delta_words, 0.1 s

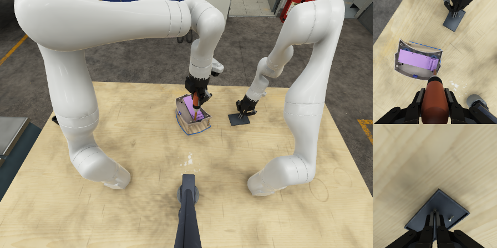R 326 780 527, -14 98 -15, 74 0 -68, 2. L 46 525 439, -1 100 1, 60 1 -80, 36. Camera 810, 0 86 51, 100 0 0

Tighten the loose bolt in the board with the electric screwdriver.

R down 1 close 2 L down 4 close 16
